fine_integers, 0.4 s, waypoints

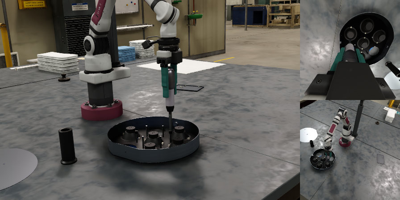R 394 12 156, 0 0 -100, 21 -98 0, 35. Camera 1169 -741 435, -73 63 -27, 66 75 -5
39393,1153,15639,31223,3263,-72,3501

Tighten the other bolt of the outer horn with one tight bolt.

39391,1154,15336,31221,3243,-34,46
